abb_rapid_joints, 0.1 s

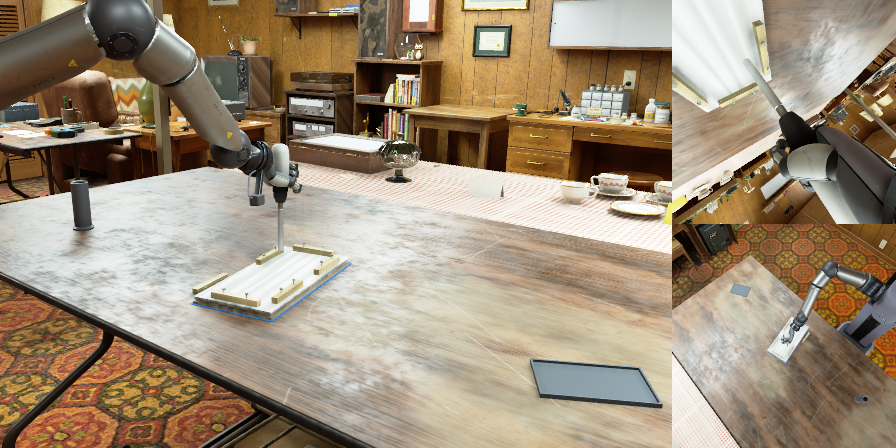R joints 132 45 9 95 -33 23 -118, 640 -341 178, 83 -52 -20, 43 82 -38, 0, tips 31 55 85, 17 30 60, 5 29 62, -8 28 60. Torso joints 729. Base. Camera -295 -1114 438, 77 58 -27, 60 -80 1
MoveAbsJ [132.2,45.3,8.8,95.2,-32.9,22.7,-118.3], vmax, fine, tool0;
g_MoveTo 0.0;
Set_thumb [31.2,55.1,85.2];
Set_index [16.6,29.8,60.0];
Set_middle [4.6,28.6,61.8];
Set_ring [-7.8,28.0,59.9];
Set_torso [728.5];
Set_base [0.0,0.0,0.0];

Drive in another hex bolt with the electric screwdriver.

MoveAbsJ [128.8,54.4,16.5,86.6,-46.3,12.9,-114.0], vmax, fine, tool0;
Set_thumb [28.5,62.0,81.1];
Set_index [16.8,36.8,44.5];
Set_middle [5.2,35.7,40.9];
Set_ring [-7.3,34.0,38.0];
Set_base [-0.1,0.2,0.0];
